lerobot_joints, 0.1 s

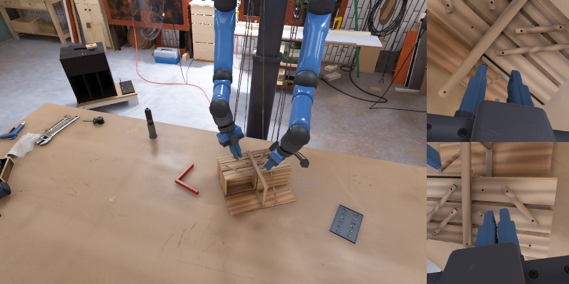R joints -12 31 74 21 -91 -25, 636 -16 190, 14 40 -91, 65 -73 -21, 7. L joints -2 47 44 19 -103 -116, 639 123 179, -21 -31 -93, -86 50 3, 30. Torso joints 735. Base. Camera 1397 104 948, -72 -21 -67, -27 96 -1
{"right_j1.pos": -11.9, "right_j2.pos": 31.2, "right_j3.pos": 73.7, "right_j4.pos": 21.1, "right_j5.pos": -91.1, "right_j6.pos": -24.8, "right_grip.pos": 8, "left_j1.pos": -2.1, "left_j2.pos": 47.1, "left_j3.pos": 43.6, "left_j4.pos": 19.2, "left_j5.pos": -103.0, "left_j6.pos": -115.6, "left_grip.pos": 32, "t1.pos": 734.7, "forward.pos": 0.0, "left.pos": 0.0, "turn_left.pos": 0.0}

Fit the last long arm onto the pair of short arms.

{"right_j1.pos": -11.9, "right_j2.pos": 31.2, "right_j3.pos": 73.7, "right_j4.pos": 21.1, "right_j5.pos": -91.0, "right_j6.pos": -24.8, "right_grip.pos": 9, "left_j1.pos": -3.5, "left_j2.pos": 46.5, "left_j3.pos": 44.9, "left_j4.pos": 13.7, "left_j5.pos": -101.9, "left_j6.pos": -122.1, "left_grip.pos": 32, "t1.pos": 734.8, "forward.pos": 0.0, "left.pos": 0.1, "turn_left.pos": 0.0}
